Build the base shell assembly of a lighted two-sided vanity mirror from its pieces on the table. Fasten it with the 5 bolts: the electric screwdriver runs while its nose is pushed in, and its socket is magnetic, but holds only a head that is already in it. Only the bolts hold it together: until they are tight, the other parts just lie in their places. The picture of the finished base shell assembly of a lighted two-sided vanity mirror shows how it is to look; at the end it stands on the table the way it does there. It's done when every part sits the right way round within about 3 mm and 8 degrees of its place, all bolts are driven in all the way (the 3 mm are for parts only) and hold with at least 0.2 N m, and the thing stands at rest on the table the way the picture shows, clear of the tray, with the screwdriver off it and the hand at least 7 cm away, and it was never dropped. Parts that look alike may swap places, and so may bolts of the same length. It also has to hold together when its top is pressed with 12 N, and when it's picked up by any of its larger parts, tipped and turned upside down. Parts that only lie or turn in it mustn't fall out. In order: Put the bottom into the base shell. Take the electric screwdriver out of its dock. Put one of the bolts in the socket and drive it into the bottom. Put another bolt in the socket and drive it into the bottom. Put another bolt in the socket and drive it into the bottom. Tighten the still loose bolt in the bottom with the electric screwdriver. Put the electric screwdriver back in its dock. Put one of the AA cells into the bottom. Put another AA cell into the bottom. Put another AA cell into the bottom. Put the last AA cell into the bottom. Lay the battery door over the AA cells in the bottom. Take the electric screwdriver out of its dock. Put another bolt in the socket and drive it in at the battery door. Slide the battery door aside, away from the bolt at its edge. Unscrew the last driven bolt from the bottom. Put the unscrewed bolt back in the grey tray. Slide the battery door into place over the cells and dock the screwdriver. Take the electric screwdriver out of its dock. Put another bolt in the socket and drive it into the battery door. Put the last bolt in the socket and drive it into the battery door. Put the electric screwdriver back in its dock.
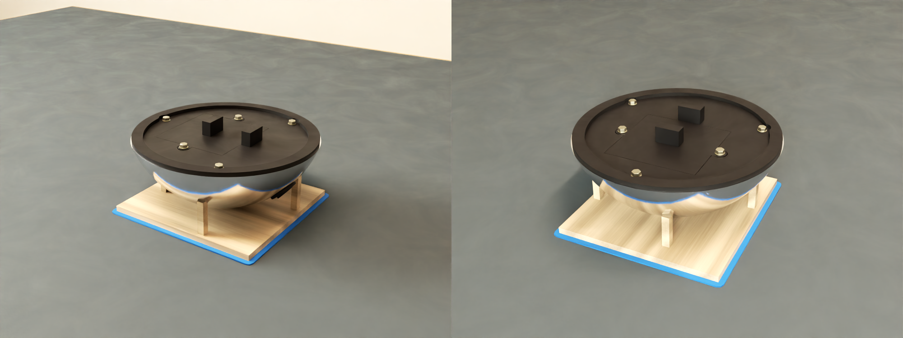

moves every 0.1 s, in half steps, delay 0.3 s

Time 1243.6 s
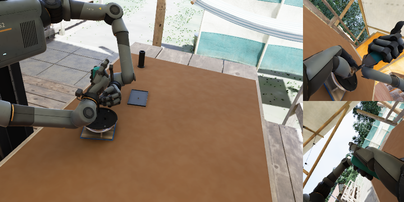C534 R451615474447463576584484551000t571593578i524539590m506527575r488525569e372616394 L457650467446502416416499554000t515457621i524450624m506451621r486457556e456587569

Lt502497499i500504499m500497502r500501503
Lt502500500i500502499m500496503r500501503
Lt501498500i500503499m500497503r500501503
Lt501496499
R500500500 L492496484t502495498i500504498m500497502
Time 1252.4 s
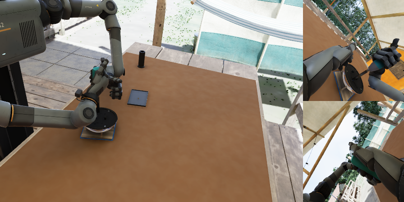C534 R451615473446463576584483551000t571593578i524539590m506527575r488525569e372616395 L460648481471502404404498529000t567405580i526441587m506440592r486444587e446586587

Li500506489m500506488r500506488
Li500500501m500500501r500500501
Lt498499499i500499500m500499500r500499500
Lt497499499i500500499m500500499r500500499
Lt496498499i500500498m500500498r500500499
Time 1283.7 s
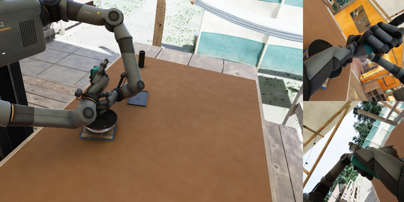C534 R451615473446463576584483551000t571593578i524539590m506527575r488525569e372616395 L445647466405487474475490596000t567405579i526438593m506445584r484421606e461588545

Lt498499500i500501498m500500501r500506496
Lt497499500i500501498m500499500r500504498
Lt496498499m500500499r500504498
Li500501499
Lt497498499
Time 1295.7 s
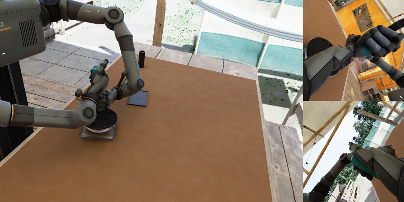C534 R451615473446463576584483551000t571593578i524539590m506527575r488525569e372616395 L445644467405483474477484596000t557400578i525448581m506445571r486443588e461586546

Lm500500499r500501499
Lr500501499
Lm500500499r500501499
Lr500501499
Lr500501499
Lr500501499
Lr500501499
Lr500501499
Lr500501499
Lr500501499
Lr500501499
Lr500501499
hold
Lm500500499r500501499
hold
Lr500501499
Lr500501499
hold
Lr500501499
hold
Lr500501499
hold
Lr500501499
hold
Lr500501499
hold
Lr500501499
Li500501498
Lr500501499
hold
Lr500501499
hold
L499500504499498498500r500501499
L501502504499498496500m500500499
L501502504499498496500r500501499
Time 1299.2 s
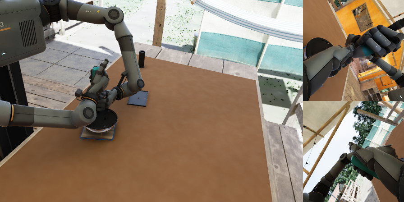C534 R451615473446463576584483552000t571593578i524539590m506527575r488525569e372616395 L445644467405483475477484596000t557400578i525449580m506445570r486446582e461586546

L501502504499498496500
L503504503499496496500r500501499
L505504502498496494500i500501498
L505504502496498495500r500501499
L505502502496498495500m500500499
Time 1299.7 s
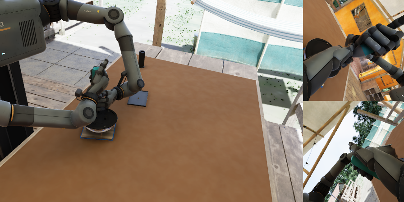C534 R451615473446463576584483551000t571593578i524539590m506527575r488525569e372616395 L444645467404485475477487596000t557400578i525449579m506445570r486446581e461586546

L505504502t501501500r500501499
L505504502496498495500t504502501
L507504502496498495500t507503501m500500499r500501499
L507504502496496495500t509504502
L507502502495496493500t509504502r500501499
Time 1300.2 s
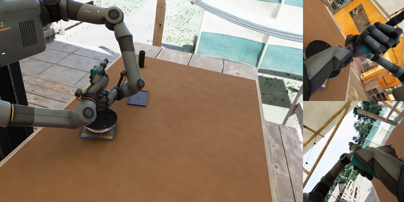C534 R451615473446463576584483552000t571593578i524539590m506527575r488525569e372616395 L444646467404488475476490597000t557400577i525449578m506446570r486448579e461587546

L508502504495498493500m500500498
Lr500501499
hold
Lm500500498r500501499
hold
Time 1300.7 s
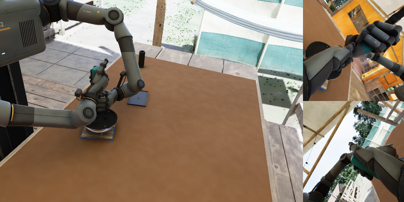C534 R451615473446463576584483552000t571593578i524539590m506527575r488525569e372616395 L444646467404491475475494597000t563402579i525449578m506446570r486449578e461587546

Lr500501499
hold
Lr500500499
Lr500500499
hold
Lr500500499
hold
Lr500500499
Lr500500499
hold
Lr500500499
hold
Lr500500499
hold
Lr500500499
hold
Lr500500499
hold
Lr500500499
hold
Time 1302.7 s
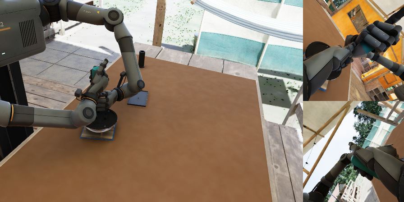C534 R451615473446463576584483551000t571593578i524539590m506527575r488525569e372616395 L444646466404490475476494597000t564402579i525450578m506447570r486450573e461588545

Lr500500499
hold
Lr500500499
hold
Lr500500499
hold
Lr500500499
hold
Lr500500499
hold
Lr500500499
hold
Lr500500499
hold
Lr500500499
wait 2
Lr500500499
L508502504
L505502502
R500500500 Lr500500499
L504502501
L503504501
R501500502 Lm500500498r500500499
Li500501498
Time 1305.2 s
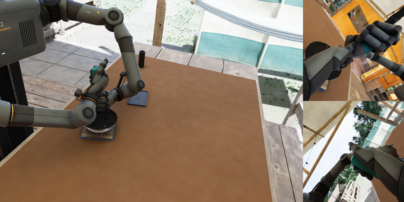C534 R451615473446463576584483551000t571593578i524539590m506527575r488525569e372616395 L444646466404490475475494597000t564402579i525450578m506447569r486449570e461588545

L504502501501498496500
Lr500500499
hold
hold
Lm500500499
Li500500498
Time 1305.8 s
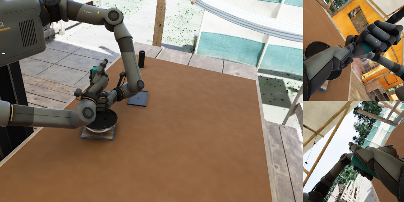C534 R451615473446464576584483551000t571593578i524539590m506527575r488525569e372616395 L444647466404490474474494597000t565403579i525450577m506448569r486449569e461588546

Lr500500499
Li500501497m500500498r500500498
hold
Li500501496m500499496r500500497
hold
Lm500500497r500500497
Li500501496m500500497
Lm500500497r500500498
Lm500500497r500500497
Li500501496m500500497
Lm500500497
Lm500500497r500500497
L506500506i500501496m500500497
Lm500500497
hold
Lm500499497r500500497
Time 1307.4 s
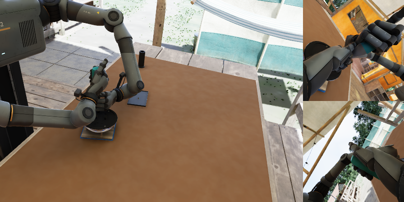C534 R451615473446464576584482551000t571593578i524539590m506527575r488525569e372616395 L444647466404490475475495597000t566403579i525452572m506450564r486450564e461588545

hold
Li500501496m500499497
hold
Lm500499497
hold
Lm500499497
hold
Lr500500497
Lm500499497
hold
Li500500496
Lm500499497
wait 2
Lm500499497
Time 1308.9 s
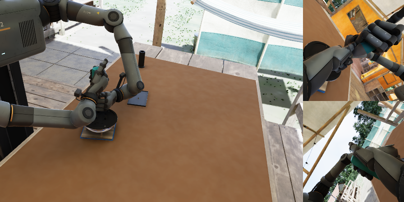C534 R451615473446464576584483551000t571593578i524539590m506527575r488525569e372616395 L444647465404490475476495597000t566403579i525453570m506451563r486451562e460589545

hold
hold
hold
Lm500499497
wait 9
Lt501501501
Li500500498m500500499r500500499
Li500498503m500500506r500501505
Li500497506m500498513r500499512
Li500495507m500494517
Li500495506m500493515r500498508
Lt502502501i500495504m500496508r500498505
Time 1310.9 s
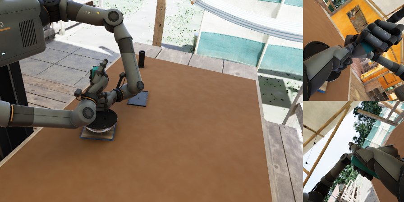C534 R451615473446464576584483551000t571593578i524539590m506527575r488525569e372616395 L444647465404490475476495597000t566403579i525453570m506452563r486452563e460588545

Li500496502m500498504r500499503
R499500498 L502500499t503503500
Li500497500m500499500
Lt504503500i500497499m500500499
L499498498t508506501
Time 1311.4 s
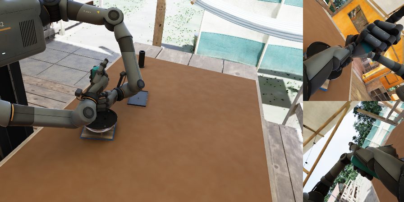C534 R451615474446464576584483552000t571593578i524539590m506527575r488525569e372616395 L444647467404492474475494597000t563402579i525447580m506446582r486450577e461587546

L499498496t510507502m500501499
L496498495502500499500t511507502i500498498m500501499
L495498493509502501500t512507502
R500500500 L495498493509504501500t511507502
Lt509506502i500497499m500501498r500501499
Lt503502501i500499500m500504492r500500501
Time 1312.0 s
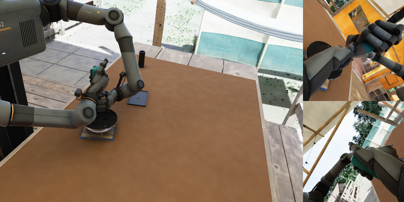C534 R451615474446464576584483552000t571593578i524539590m506527575r488525569e372616395 L444647466404491473474492596000t561403578i525447579m506446582r486450577e461587546

Lt501500501i500500499m500500499r500500499
Lm500500499r500500499
Li500501498m500500498
Li500501497m500501497r500501498
Li500501497m500501497r500501497
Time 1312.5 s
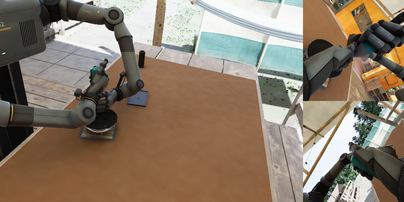C534 R451615473446464576584483551000t571593578i524539590m506527575r488525569e372616394 L444647466404490473475488596000t566405579i525448579m506449576r486450577e461587545

L497498497i500501497m500500497
Li500501497m500501496r500501497
Li500501497r500501497
Li500501497m500500497
Li500501497m500500497r500500497
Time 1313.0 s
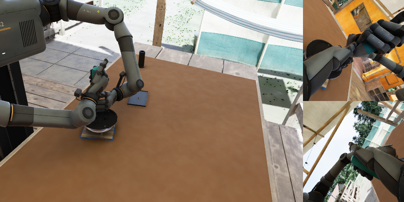C534 R451615473446464576584483551000t571593578i524539590m506527575r488525569e372616395 L444647465404491474475488596000t566404579i525451576m506449574r486451573e461586545

Li500501497m500500497
Li500501497m500500497r500500497
Li500501497m500500497r500500497
Li500500497m500500497
Li500500497m500500497r500500497
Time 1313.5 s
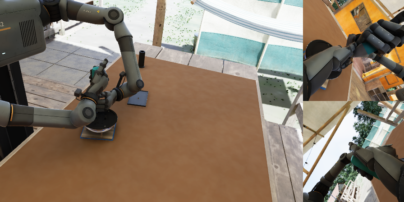C534 R451615473446464576584483551000t571593578i524539590m506527575r488525569e372616395 L444647465404491474475489596000t566404579i525453572m506450569r486451570e461586545

Li500500497m500500497
Li500500497m500500497r500500497
Li500500497m500500497
L499498503504500499500i500500497r500500498
L501498502511500500500i500500497m500499497r500500498
L500498500515502501500i500500497
L501498502517502500500i500500497m500499497
L501498502517500500500i500500497m500499497r500500497
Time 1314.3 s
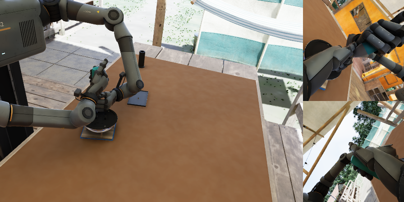C534 R451615473447464577584483551000t571593578i524539590m506527575r488525569e371616394 L444647465404490474475488596000t566404579i525453568m506451564r486450564e461587545

Li500500497m500499497
Li500500497m500499497
Li500500497m500499497
Li500500497m500499497
Li500500497m500499497
